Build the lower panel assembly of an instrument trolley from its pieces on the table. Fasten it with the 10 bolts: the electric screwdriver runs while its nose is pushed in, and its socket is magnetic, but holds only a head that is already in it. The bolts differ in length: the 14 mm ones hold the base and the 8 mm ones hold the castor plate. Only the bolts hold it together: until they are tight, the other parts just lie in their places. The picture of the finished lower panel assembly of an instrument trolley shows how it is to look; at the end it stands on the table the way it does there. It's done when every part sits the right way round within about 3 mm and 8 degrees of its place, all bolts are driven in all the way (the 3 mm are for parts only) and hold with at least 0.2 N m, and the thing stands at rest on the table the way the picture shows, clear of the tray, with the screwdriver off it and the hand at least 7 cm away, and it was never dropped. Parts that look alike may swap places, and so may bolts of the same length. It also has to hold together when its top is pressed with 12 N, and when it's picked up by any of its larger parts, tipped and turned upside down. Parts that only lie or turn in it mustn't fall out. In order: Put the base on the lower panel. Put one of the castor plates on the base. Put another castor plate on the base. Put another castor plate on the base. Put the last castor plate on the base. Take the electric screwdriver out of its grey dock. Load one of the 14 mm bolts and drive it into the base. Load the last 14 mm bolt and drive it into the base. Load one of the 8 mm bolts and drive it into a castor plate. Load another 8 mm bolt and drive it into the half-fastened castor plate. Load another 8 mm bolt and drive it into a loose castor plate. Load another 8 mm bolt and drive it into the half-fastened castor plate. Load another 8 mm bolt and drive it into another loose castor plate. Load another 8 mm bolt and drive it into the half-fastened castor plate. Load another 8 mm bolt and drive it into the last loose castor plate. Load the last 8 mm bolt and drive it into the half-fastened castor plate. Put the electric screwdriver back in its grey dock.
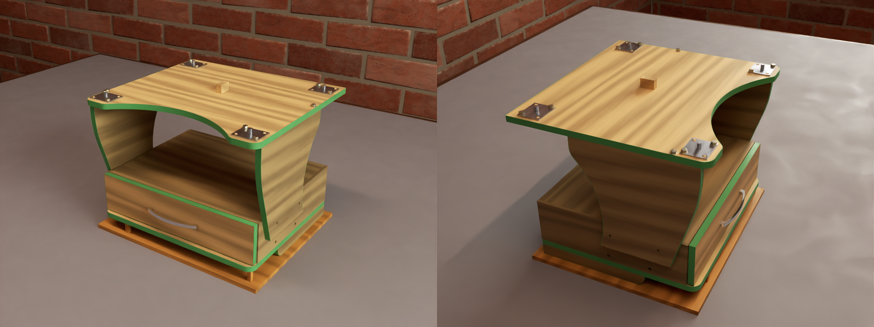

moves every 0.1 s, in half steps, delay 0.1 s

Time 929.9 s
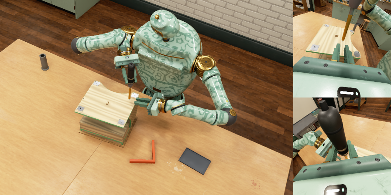C549 R497764506526546415404502472031e428774582 L506794507411527537539501592026e620804496

R511506518500492500500 L567468474500502500518
R526516537501482501500 L575462471
R537524555501474501500 L579460469500500500513
R542526564499470501500 L572462471
R539526565500470500500 L558470477
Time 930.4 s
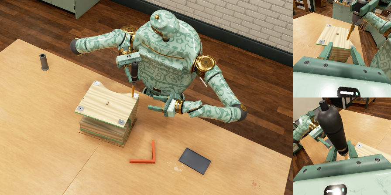C549 R503768515537546419409501459031e426777583 L525785499411527537539501592058e633801500

R528524547500478500500 L536480487
R517522526500488500500 L519490493
R508522512500494500500
R503520506 L503498500500500500505
R501514501
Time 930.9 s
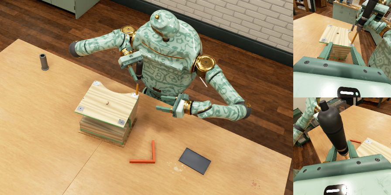C549 R508775523548546425415501447031e423784586 L532782496411527537539501592058e639799503

R501506501
R501500501 L500498503500500500497
hold
hold
hold
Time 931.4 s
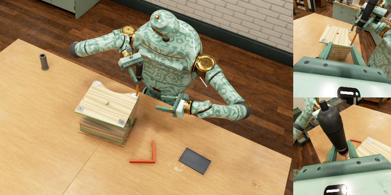C549 R508777523548546425415501447031e423786586 L532782496411527537539500592060e639799503

hold
hold
hold
hold
hold
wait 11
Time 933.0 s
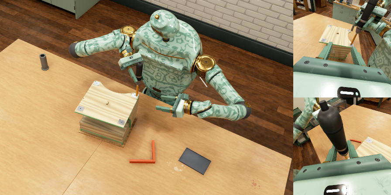C549 R508777523548546425415501447031e423786586 L532782496411527537539500592060e639799503

hold
hold
hold
hold
hold
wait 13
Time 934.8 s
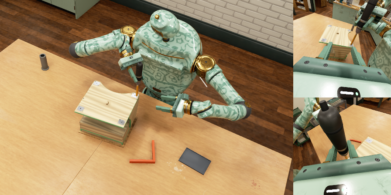C549 R508777523548546425415501447031e423786586 L532782496411527537539500592060e639799503

hold
hold
hold
hold
hold
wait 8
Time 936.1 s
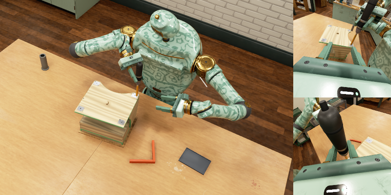C549 R508777523548546425415501447031e423786586 L532782496411527537539500592060e639799503

hold
hold
hold
hold
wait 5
R501498501
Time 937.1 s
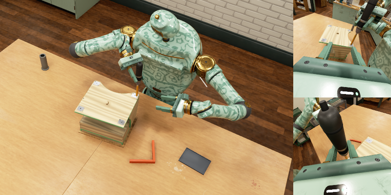C549 R508777523548546425415501447031e423786586 L532782496411527537539500592060e639799503

R503502500
R501504499
R500504500
R500504503
R500502503
R499502501
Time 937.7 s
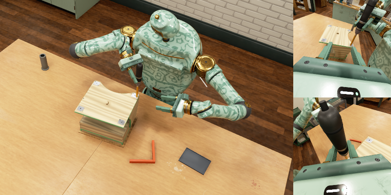C549 R508778523548546425415501447031e423787586 L532782496411527537539500592060e639799503

R500498500
hold
R501498501
hold
hold
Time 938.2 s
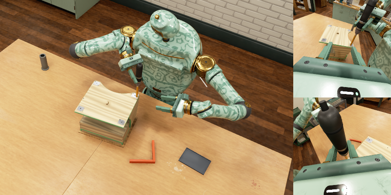C549 R508778523548546425415501447031e423787586 L532782496411527537539500592060e639799503

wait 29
R499498501
hold
R499500504
hold
hold
hold
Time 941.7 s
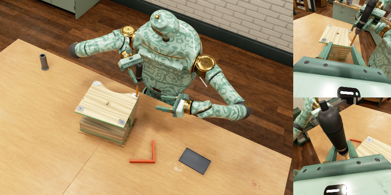C549 R508778523548546425415501447031e423787586 L532782496411527537539500592060e639799503

R500498503
R499498504
R497500503
hold
R501500501
R503500500
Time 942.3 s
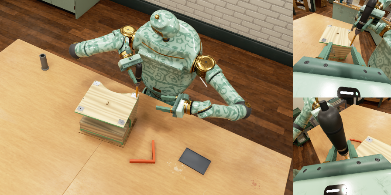C549 R508779523548546425415501447031e423788587 L532782496411527537539500592060e639799503

R503500500
R501500501
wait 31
R500500500
R500502500
R500506500
hold
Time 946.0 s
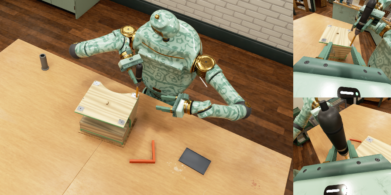C549 R508779523548546425415501447031e423788586 L532782496411527537539501592060e639799503

hold
R500506500
hold
R500506500
R500506500
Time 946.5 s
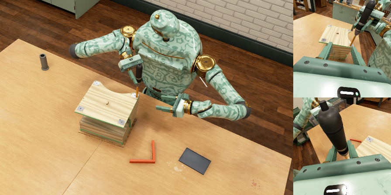C549 R508780523548546425415501447031e423788587 L532782496411527537539501592060e639799503

hold
R500508500
hold
hold
hold
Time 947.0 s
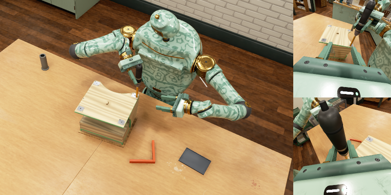C549 R508780523548545425415501447031e423789587 L532782497411527537539501592060e639799503

R500508500
hold
hold
hold
hold
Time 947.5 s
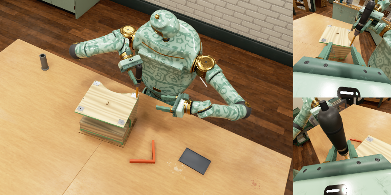C549 R508780523548545425415501447031e423789587 L532782497411527537539501592060e639799503

R500508500
hold
hold
hold
R501508499
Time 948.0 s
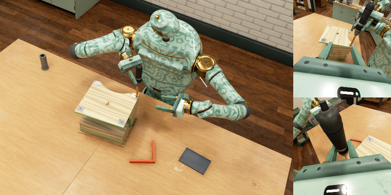C549 R508780523548545425415501447031e423789587 L532782497411527537539501592060e639799503

hold
hold
R500508500
hold
hold
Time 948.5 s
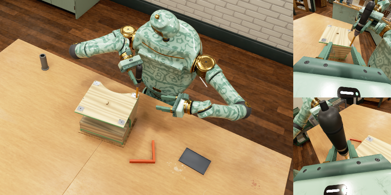C549 R508781523548545425415501447031e423789587 L532782497411527537539501592060e639799503

hold
hold
R501508499
hold
R500508500
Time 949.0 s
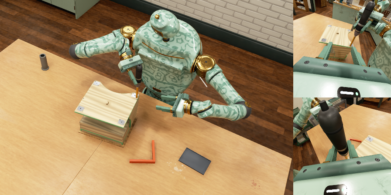C549 R508781523548545425415501447031e423789587 L532782497411527537539501592060e639799503

R500508500
hold
hold
hold
hold
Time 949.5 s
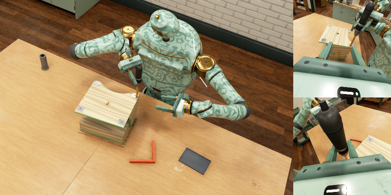C549 R508781523548545425416501447031e423790587 L532782497411527537539501592060e639799503

hold
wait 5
Re508524488
hold
hold
hold
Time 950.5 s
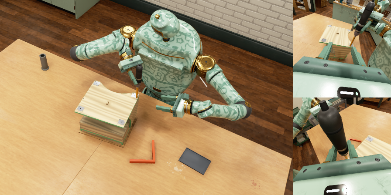C549 R508781523548546425415501447031e424792586 L532782496411527537539501592060e639798503

hold
hold
hold
hold
hold
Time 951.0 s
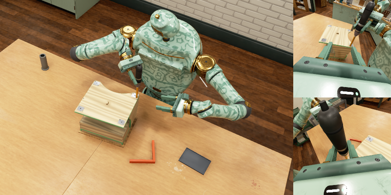C549 R508781523548545425415501447031e424792586 L532782497411527537539501592060e639798503

hold
hold
hold
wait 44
R501506499
R501502499
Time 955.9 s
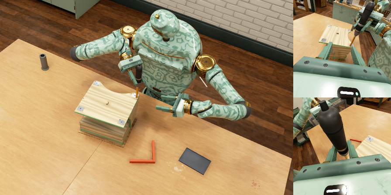C549 R508781523548545425415501447031e424792586 L532782497411527537539501592060e639798503

R501492501
R501478501
R492472509
R474468523500504500500
R451476536500508500500
